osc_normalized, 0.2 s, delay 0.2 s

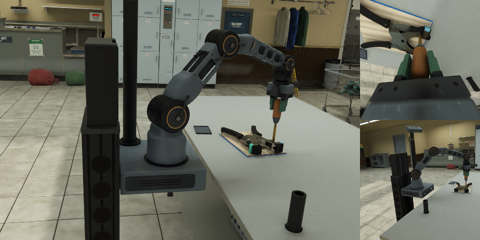R 564 194 199, 1 0 -100, 55 -84 0, 34. Base. Camera -151 -1150 567, 20 93 -29, 98 -20 5

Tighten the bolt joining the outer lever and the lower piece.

[0.000, 0.000, -0.005, 0.000, 0.000, 0.000, 0.49, 0.000, 0.000, 0.000]
